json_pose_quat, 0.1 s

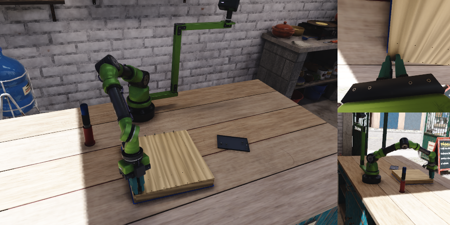R 535 -167 61, 19 4 -98, -23 97 0, 14. Camera 1088 -319 751, -76 35 -55, 39 92 5
{"arm": {"position": [0.535, -0.167, 0.061], "rotation": [0.099, -0.113, 0.989, 0.011], "gripper": 0.014}}

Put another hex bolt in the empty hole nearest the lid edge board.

{"arm": {"position": [0.530, -0.156, 0.070], "rotation": [0.095, -0.133, 0.987, 0.003]}}
